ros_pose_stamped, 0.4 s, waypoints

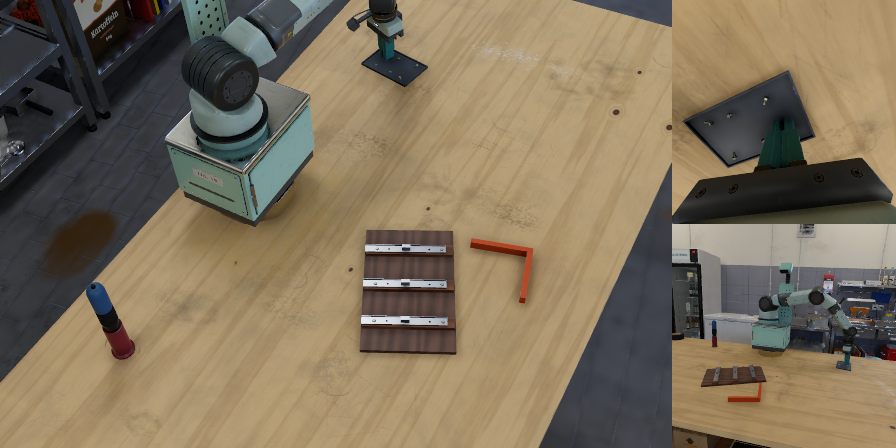R 45 564 16, 2 5 -100, -91 42 0, 5. Camera 917 -1001 1465, -37 53 -77, 86 51 -6
pose: {position: {x: 0.0446, y: 0.5640, z: 0.0158}, orientation: {x: -0.540, y: 0.841, z: 0.016, w: 0.022}}
gripper: {position: 0.0048}

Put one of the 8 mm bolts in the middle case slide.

pose: {position: {x: 0.0621, y: 0.5492, z: 0.0423}, orientation: {x: -0.551, y: 0.834, z: 0.008, w: 0.005}}
gripper: {position: 0.0026}
